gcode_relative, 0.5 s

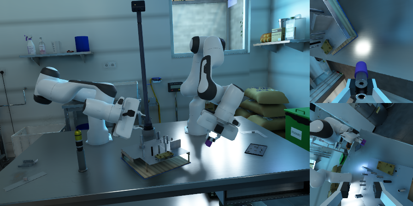R 556 -59 263, 1 93 -37, 48 -32 -81, 42. L 587 280 155, 0 -49 -87, 17 86 -48, 17. Camera 1630 -83 572, -98 9 -20, 10 99 -6

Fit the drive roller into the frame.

T1 G91 G1 X-0.2 Y-26.9 Z24.1 A17.8 B-1.5 C0.0 S42.4
T2 G91 G1 X-11.7 Y-103.0 Z55.8 A-23.2 B-6.5 C-4.8 S0.0
